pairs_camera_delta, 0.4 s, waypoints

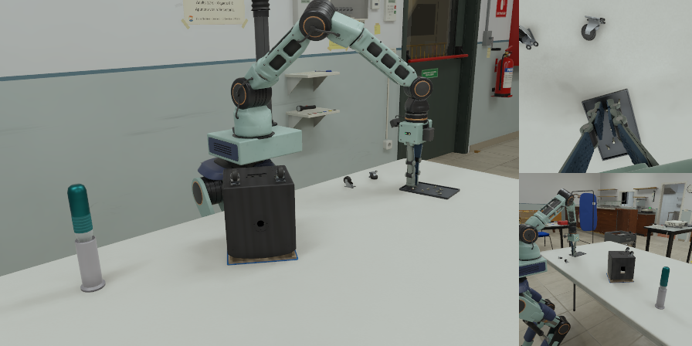R 474 19 1375, 4 96 28, 70 -23 68, 10. Base. Camera 1216, -5 -96 -28

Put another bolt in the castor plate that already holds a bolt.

position x=+1 y=+7 z=+2 rotation rx=+0.0 ry=+0.0 rz=-0.1 | base forward=+0 left=+0 turn_left=+0.0
